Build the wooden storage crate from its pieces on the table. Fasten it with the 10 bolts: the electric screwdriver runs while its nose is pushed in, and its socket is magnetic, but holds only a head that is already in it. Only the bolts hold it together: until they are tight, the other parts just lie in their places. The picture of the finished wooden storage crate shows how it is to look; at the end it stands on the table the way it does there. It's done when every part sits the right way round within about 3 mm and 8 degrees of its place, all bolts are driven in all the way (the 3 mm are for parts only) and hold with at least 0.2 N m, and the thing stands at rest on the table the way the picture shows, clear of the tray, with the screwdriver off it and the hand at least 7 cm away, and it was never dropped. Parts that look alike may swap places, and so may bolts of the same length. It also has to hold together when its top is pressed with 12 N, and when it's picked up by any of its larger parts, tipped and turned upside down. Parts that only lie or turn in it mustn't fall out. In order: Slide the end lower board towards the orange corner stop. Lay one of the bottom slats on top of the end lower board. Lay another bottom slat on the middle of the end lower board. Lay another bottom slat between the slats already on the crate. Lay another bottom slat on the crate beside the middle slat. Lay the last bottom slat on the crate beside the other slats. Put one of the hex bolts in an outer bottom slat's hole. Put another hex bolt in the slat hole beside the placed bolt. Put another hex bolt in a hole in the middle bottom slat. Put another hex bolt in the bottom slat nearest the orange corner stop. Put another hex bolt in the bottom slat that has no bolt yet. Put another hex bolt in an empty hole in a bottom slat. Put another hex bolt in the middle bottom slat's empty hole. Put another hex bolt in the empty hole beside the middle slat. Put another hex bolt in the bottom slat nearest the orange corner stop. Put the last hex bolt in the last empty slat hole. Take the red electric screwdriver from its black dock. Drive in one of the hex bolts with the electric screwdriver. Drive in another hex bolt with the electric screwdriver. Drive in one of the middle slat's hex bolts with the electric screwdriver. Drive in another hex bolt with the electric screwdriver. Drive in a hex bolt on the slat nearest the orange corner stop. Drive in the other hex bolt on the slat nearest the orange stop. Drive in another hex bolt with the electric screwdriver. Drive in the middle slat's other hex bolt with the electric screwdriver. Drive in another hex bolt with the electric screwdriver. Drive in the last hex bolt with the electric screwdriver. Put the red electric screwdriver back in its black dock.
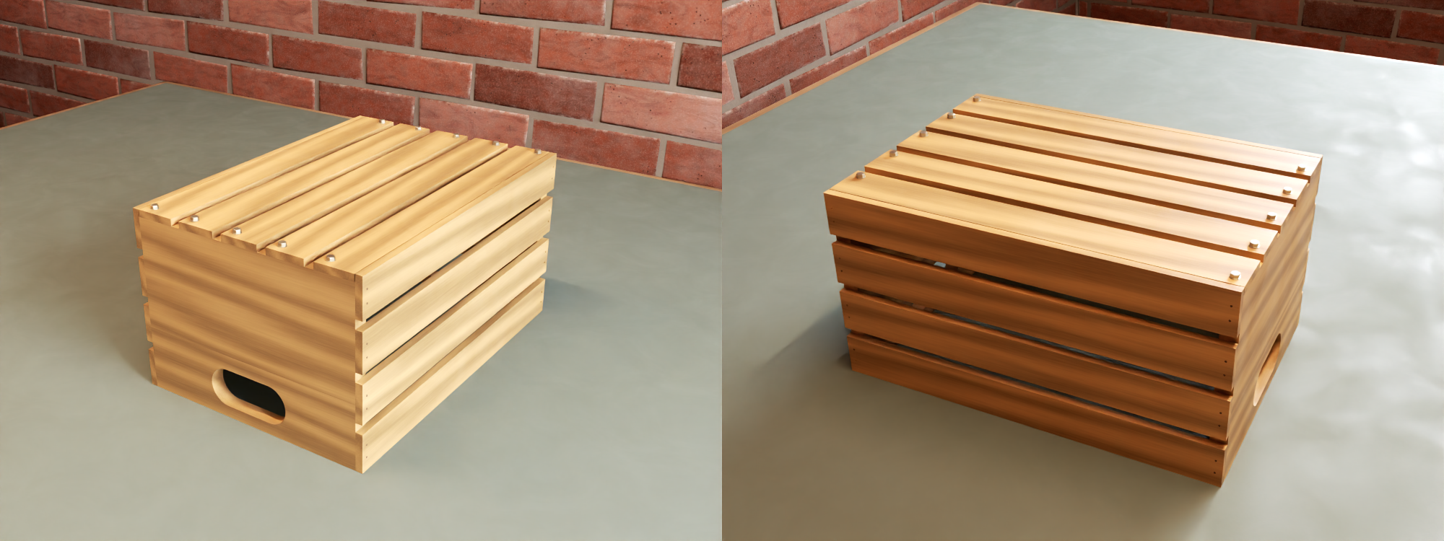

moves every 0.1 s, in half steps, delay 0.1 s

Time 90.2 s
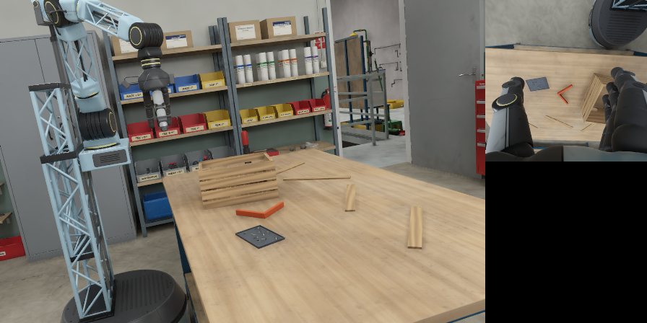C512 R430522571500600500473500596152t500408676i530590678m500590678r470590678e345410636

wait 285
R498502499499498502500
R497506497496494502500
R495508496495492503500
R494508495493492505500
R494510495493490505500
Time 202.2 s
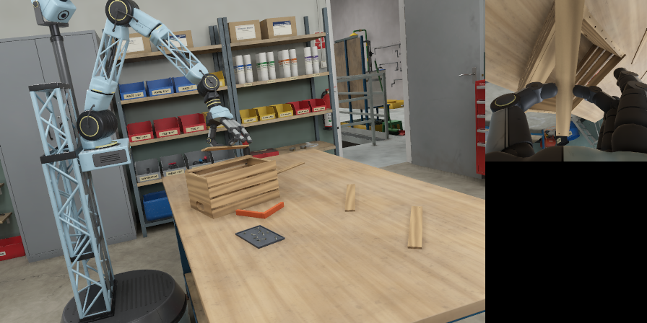C512 R476563651515595474582473449025t500473658i530594676m500522660r470603674e388412673

R504520446530544507500
R503528450529542509500
R502534460524536509500
R500534472519528508500
R502534486513520506500
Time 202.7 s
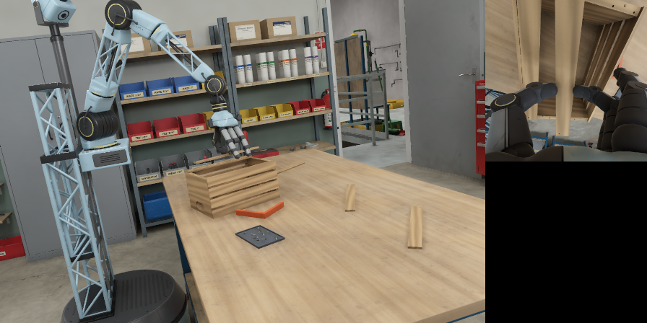C512 R477570638502600495558495419025t500473658i530594676m500522660r470603674e395420656

R501524493507512504500
hold
hold
hold
hold
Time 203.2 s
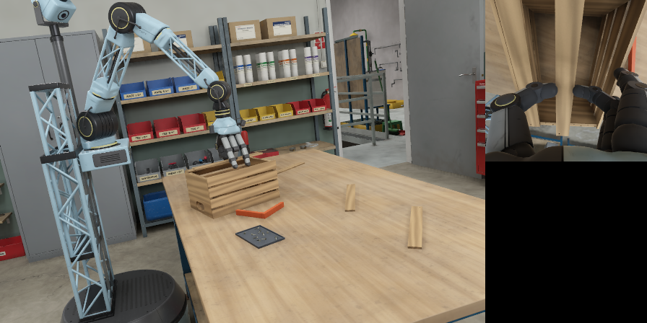C512 R477574637499600500552501414025t500473658i530594676m500522660r470603674e397422653

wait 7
Rt500510495
hold
hold
hold
hold
hold
hold
R499502502497500497500
R499506502491500495500
R497508503486500491500
R497510503483500489500
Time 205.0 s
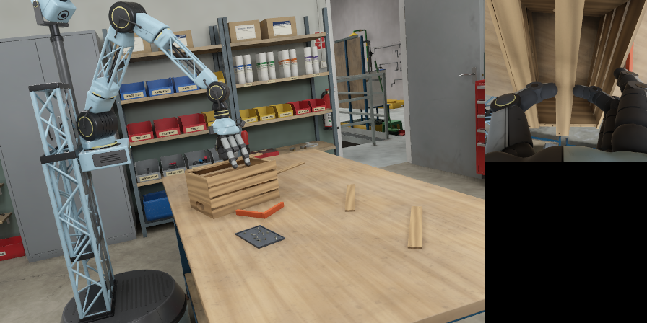C512 R477575637503600495552494415025t500473658i530594676m500522660r470603674e397421657

R499508502483500489500
R499508502486500491500
R499506502491500495500
hold
hold
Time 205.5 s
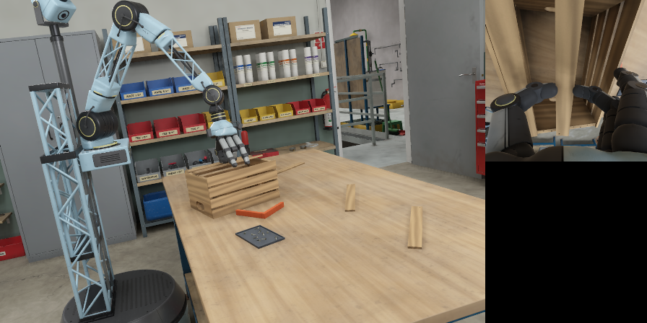C512 R477577637509598485551483416025t500473658i530594676m500522660r470603674e398419664

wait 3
R500500500
R500502500
R500504500
R500506500
hold
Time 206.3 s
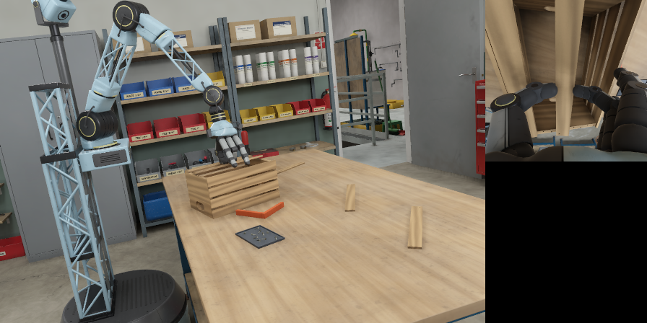C512 R477577637509598485551483416025t500473658i530594676m500522660r470603674e398420664

R499504502
hold
R500502500
R500502500
hold
